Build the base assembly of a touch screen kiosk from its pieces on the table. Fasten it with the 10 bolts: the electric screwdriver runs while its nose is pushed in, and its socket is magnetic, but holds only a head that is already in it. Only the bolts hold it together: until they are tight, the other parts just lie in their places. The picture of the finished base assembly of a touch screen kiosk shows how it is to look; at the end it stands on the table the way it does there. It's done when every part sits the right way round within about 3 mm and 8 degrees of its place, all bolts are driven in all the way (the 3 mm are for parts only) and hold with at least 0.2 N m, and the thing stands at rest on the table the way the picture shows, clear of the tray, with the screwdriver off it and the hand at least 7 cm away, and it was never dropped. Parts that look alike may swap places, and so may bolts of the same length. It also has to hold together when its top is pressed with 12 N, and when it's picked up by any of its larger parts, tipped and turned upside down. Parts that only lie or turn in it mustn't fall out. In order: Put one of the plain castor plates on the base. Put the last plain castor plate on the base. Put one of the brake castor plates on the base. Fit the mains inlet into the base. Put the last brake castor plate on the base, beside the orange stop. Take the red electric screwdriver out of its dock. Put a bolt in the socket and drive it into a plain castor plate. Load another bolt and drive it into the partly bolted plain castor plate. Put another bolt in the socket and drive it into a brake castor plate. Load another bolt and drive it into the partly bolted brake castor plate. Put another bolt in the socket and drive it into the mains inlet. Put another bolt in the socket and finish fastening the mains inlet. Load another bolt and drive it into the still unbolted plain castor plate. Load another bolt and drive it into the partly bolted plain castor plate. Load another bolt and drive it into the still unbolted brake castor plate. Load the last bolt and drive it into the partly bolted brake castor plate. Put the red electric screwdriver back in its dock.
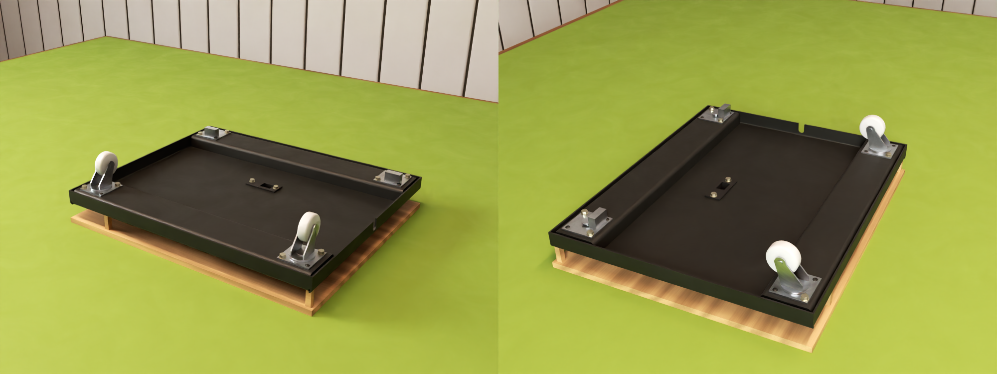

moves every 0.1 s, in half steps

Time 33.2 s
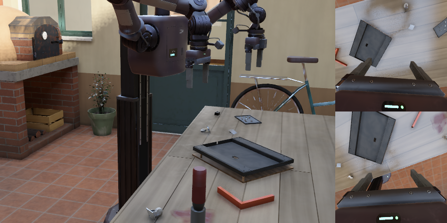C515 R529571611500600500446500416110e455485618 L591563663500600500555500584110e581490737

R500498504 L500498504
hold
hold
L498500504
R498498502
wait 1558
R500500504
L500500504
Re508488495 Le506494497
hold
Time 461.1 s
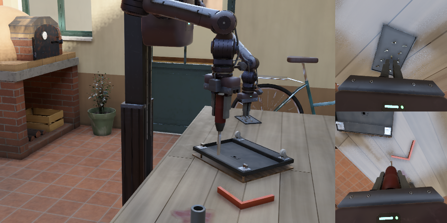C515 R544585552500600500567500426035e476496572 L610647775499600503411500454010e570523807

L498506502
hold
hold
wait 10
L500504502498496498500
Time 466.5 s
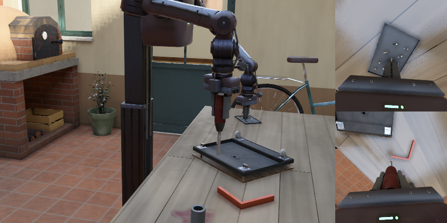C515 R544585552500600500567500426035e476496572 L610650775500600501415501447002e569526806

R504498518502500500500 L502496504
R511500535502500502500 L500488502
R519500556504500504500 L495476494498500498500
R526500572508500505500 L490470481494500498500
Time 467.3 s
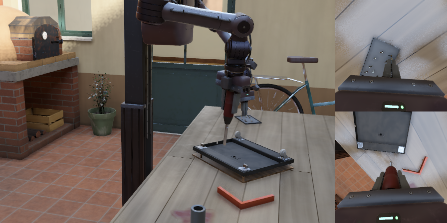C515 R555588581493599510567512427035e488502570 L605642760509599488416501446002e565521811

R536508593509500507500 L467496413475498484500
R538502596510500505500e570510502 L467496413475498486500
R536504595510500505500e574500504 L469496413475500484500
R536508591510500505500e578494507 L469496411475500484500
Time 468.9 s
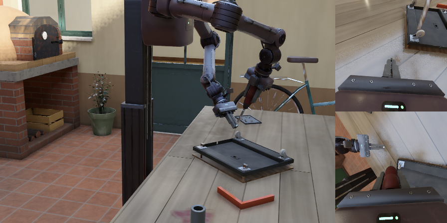C515 R590596663475589537561544435035e549508594 L583639698543566439418501443002e558545800

R533506589508500503500
R526510576508500505500e543512564
R513514557
R505518537504500500500
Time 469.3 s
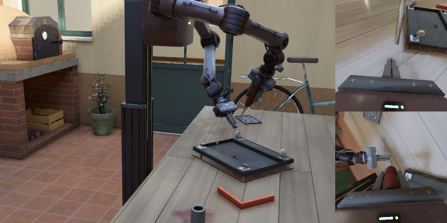C515 R595599679472587541560549437035e558511607 L583639698542566438417500444002e558545800

R497516518
R494510505
R494504499
R496500500
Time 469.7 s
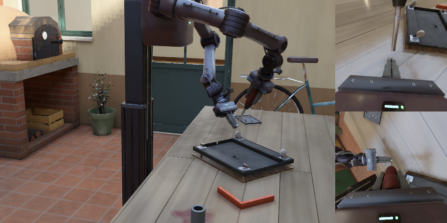C515 R594602680472587541560549437035e559514609 L583639698542566438417500444002e558545800

hold
hold
hold
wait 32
R496502500
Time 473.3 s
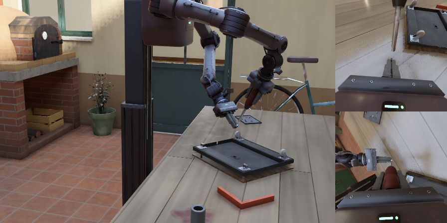C515 R594602681472587541560549437035e559514609 L583639698542566438417500444002e558545800

R496510504
R494518505
R493518507
R494514505
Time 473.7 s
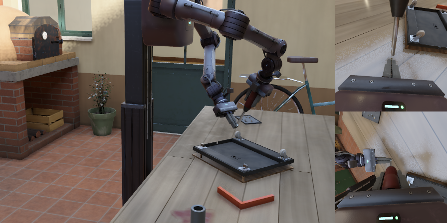C515 R594605682472587541560549437035e559516611 L583639698542566438417500444002e558545800

R496508504 L496498500
R496504502
R496502502 L498498500
R498500500
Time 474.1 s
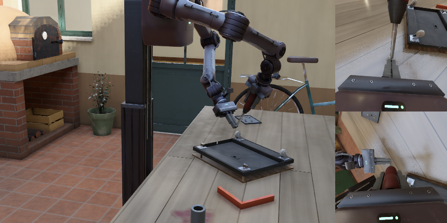C515 R593607683472587541560549437035e559517611 L583639698542566438417500444002e558545800

R500500500
hold
R496496502
R494496501
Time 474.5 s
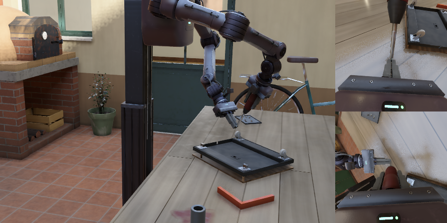C515 R594608683472587541560549437035e559517612 L583639698542566438417500444002e558545800

R492496499
R492498497
R494502496
R500502496
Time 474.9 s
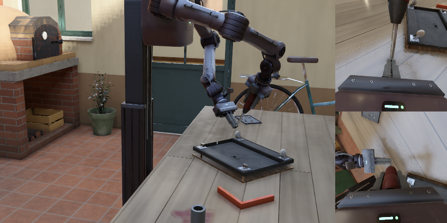C515 R593607683472587542560549437035e559517611 L583639698542566438417500444002e558545800

R502502498
R502498502
R500496504
R494496503
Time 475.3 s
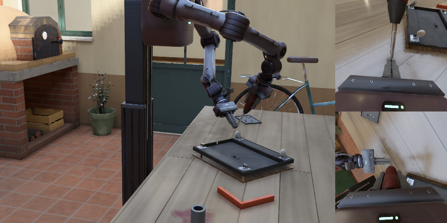C515 R594608683472587541560549437035e559517612 L583639698542566438417500443002e558545800

R488496501
R490500495
R495504492
R498504496
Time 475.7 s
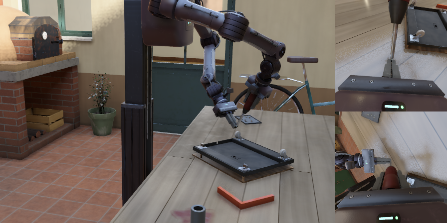C515 R593608682472587542560550437035e558517611 L583639698542566438417500444002e558545800

R500500502500498500500
R498498504509470487500
R496500504523436468500
R496500504527418460500e511472509
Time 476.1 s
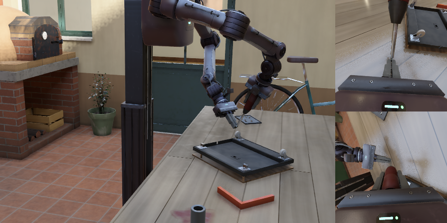C515 R594608683472587542578546457035e559516611 L583639698542567438417500444002e558545800

R496500502528412458500
R496500500528410458500
R496500500528414458500
R496498500518442471500
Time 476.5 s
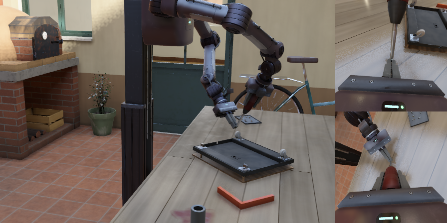C515 R594608683472586541595519525035e561509613 L583639698542567438417500444002e558545800

R496498500507476489500
hold
hold
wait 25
R496498498
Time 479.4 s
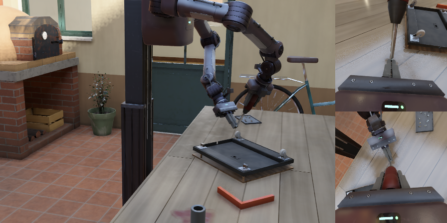C515 R594608683472587541593514535035e562508613 L583639698542567438417500444002e558545800

R498492496
R501484492
R505474488
R507472489
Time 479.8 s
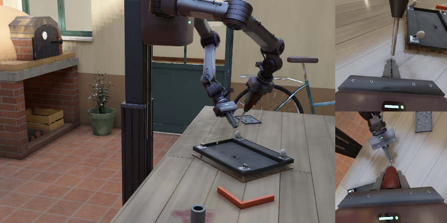C515 R595604681472587541593514535035e562506612 L583638698542566438417500444002e558545800

R505476490
R501484494
R498492496
hold
hold
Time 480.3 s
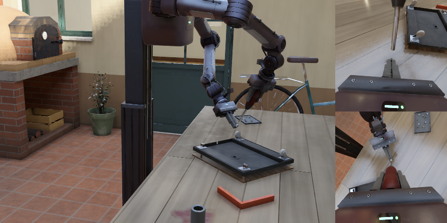C515 R595602680472587541593514535035e561505611 L583638698542566438417500444002e558545800

hold
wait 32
R496502502
R494508505
R491514509
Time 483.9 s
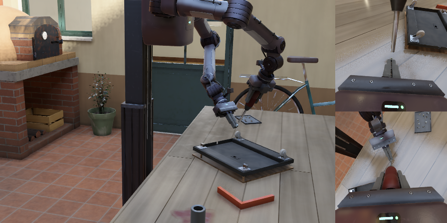C515 R595604681472587541593514535035e561505612 L583638698542566438417500444002e558545800

R489516511e505508510
R491514509
R494506503
R494502501
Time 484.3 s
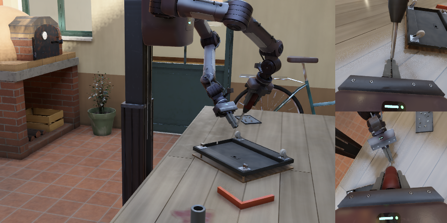C515 R594607683472587541593514535035e562507613 L583638698542566438417500444002e558545800

R496502500
R496500500
R496498502
hold
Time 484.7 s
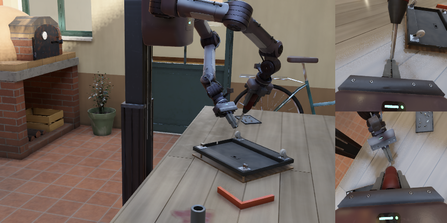C515 R593607683472587541593514535035e562508613 L583639698542566438417500444002e558545800

R494498499502500500500
R494500498
R496500496
R500500496
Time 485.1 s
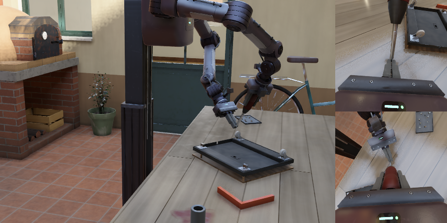C515 R593607683472586542593514535035e562508613 L583639698542566438417500444002e558545800

R502500500
R500498504
R496494506
R492494501
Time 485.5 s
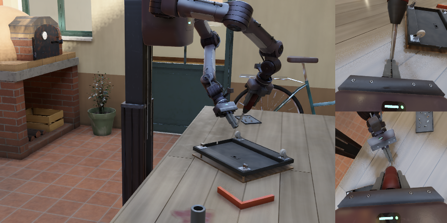C515 R594607683472587541593514535035e562508613 L583639698542566438418500443002e558545800

R490496497
R492500495
R497502494 L498498498500500498500
R500502496
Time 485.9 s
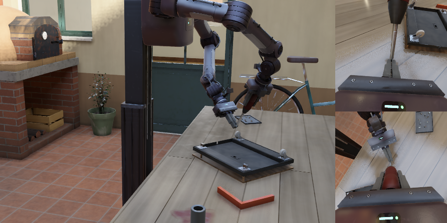C515 R593607683472586542593513535035e561508612 L583639698543566438417501444002e558545800

R504502500
R502502502
R496500504498502500500
R492500501489528509500
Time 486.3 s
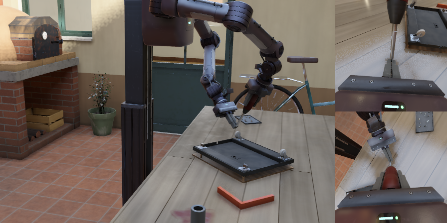C515 R594608683471586541593516532035e562508614 L583639698543566439417501444002e558545800

R492500499480562526500
R496500500475582538500
R498502500472588542500e496526504
R498500500472588542500
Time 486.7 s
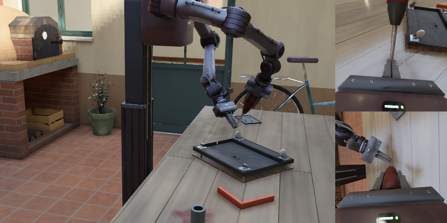C515 R593608683471586541585543469035e560513612 L583639698543566438417501444001e558545800

R498498500473586540500
R498498500480560526500
R498498500491526511500
hold
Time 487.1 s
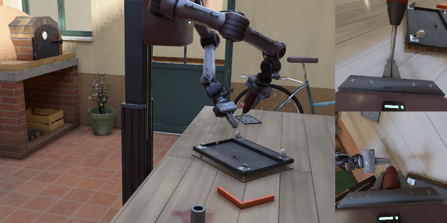C515 R593608683472587541560550437035e559517612 L583639698543566438417501444001e558545800

hold
hold
hold
hold
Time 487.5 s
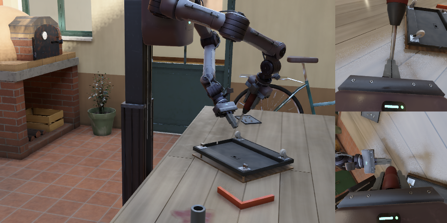C515 R593608683472587541560549437035e559517612 L583638698543566438417501444001e558545800

hold
hold
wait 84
L498500500500500500514
L498500500500500500509
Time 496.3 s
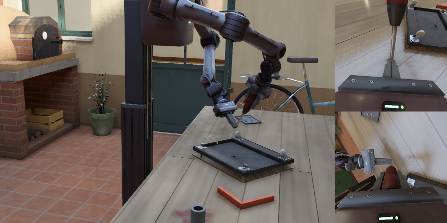C515 R593608683472587541560549437035e559517612 L583638698543566438417500444001e558545800

hold
hold
hold
hold
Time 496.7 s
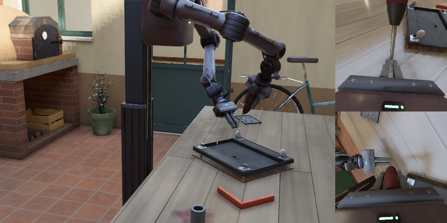C515 R593608683472587541560549437035e559517612 L583639698543566438417500444009e558545800

R496496498
R496492496
R499484492
R498476480494500496500 L496496504
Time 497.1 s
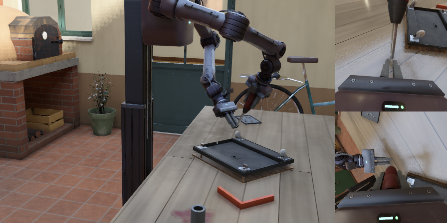C515 R593607683472587541560549437035e559517611 L583639698543566438417500444009e558545800

R493468465487500489500 L493494509502502500500
R484462449475500482500 L496492524506506501500
R474460432464500477500e484452456 L503490538510510501500
R470468429462500475500 L513494557516516501500
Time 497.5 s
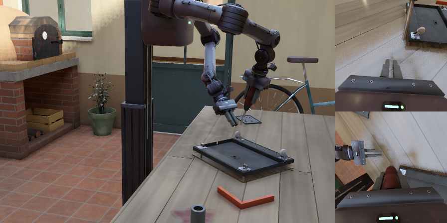C515 R591599672484596524565528429035e556509603 L583637703540569439415502447009e558541804

R469480435464500475500 L522498572522524502500
R476498452472500480500 L533502581528530502500
R483518468481500488500 L539506584532532503500
R491528483488500495500 L543508586532532505500
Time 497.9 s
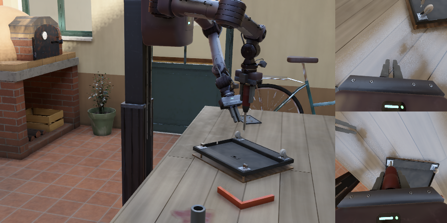C515 R586599661500600502567502426035e554505599 L590638720527581447406510467009e561528811

R495530494 L545506588532532505500
R496520500 L545504588534532503500
R494512499 L543504590534534503500e525474494
L545504588532534505500
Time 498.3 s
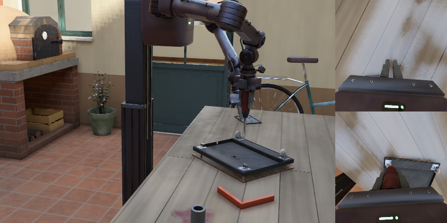C515 R586605660500600500567500426035e554508600 L600639740514592464401512494009e565521812

L547502588532532505500
L545502586534532503500
L545502586534532503500
L543506580530530503500
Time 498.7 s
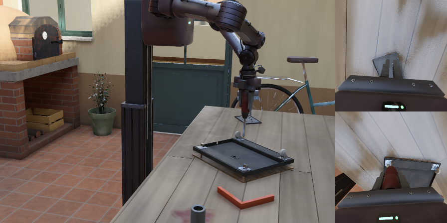C515 R585605660500600500567500426035e554508600 L611640760504599485403508522009e570519809

L538510571526528502500
L527516556522520502500
L517520538516514501500
L508520519
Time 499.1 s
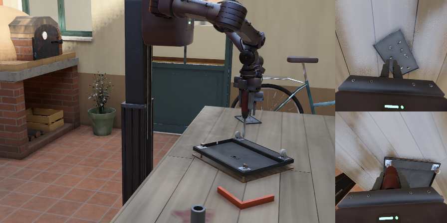C515 R585605660500600500567500426035e554508600 L618644773502600500407501538009e574520804

L501516506
L498510500
hold
hold
